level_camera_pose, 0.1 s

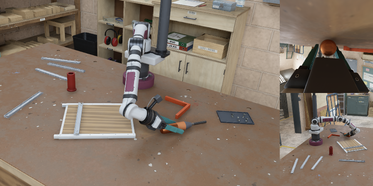R 191 671 1013, 82 48 32, -37 0 93, 54. Camera 690, 3 46 89, 100 -6 0
R548668503582548532463500593054

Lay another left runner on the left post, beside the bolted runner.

R547665503582548532463500593054
